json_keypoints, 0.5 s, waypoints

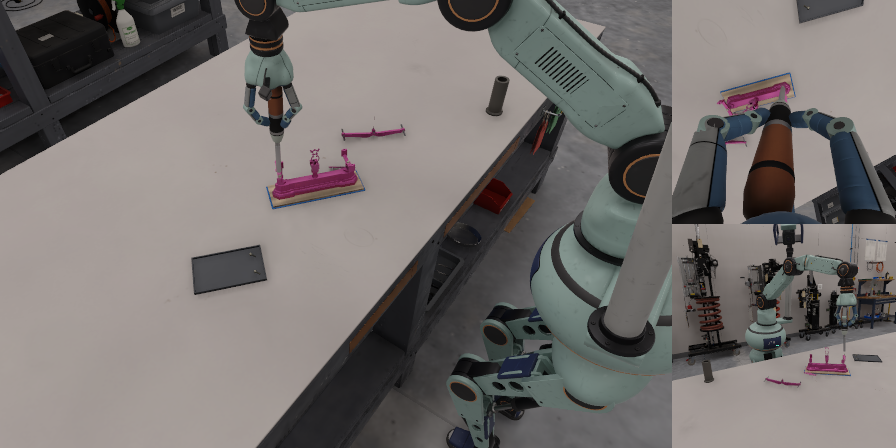R 605 182 245, 3 0 -100, 99 15 3, 22, tips 0 -26 145, 14 6 143, -14 7 143. Base. Camera -13 787 836, 42 -55 -73, -80 -60 -1
{"arm": {"points": [601.7, 182.1, 365.3, 584.7, 179.0, 244.7, 625.9, 185.1, 246.0], "thumb": [0.0, -25.9, 145.2], "index": [14.0, 6.4, 143.1], "middle": [-13.8, 6.6, 143.4]}, "base": [0.0, 0.0, 0.000]}

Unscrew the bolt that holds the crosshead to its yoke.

{"arm": {"points": [601.6, 179.0, 363.9, 594.2, 186.3, 243.6, 617.4, 173.0, 244.4], "thumb": [0.0, 4.1, 128.2], "index": [-9.0, -12.6, 124.1], "middle": [7.2, -11.4, 126.4]}}
